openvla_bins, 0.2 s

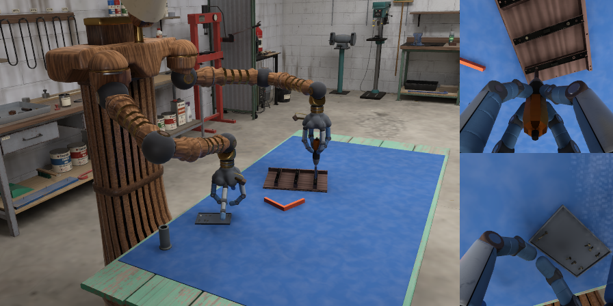R -6 224 1821, 3 94 33, -99 -2 16, 6, tips 0 -13 163, 145 0 158, 0 13 163, -146 0 157. L 412 -19 2020, 4 95 30, -25 -28 93, 24, tips 0 21 179, 22 0 178, 0 -23 179, -22 0 178. Base. Camera 866, -3 -94 -33

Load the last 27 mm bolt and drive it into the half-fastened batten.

128 128 128 128 128 128 7 128 128 128 128 128 128 128 128 128 128 128 128 128 131 129 128 128 128 12 128 128 128 128 128 128 128 128 128 128 128 128 128 128 128
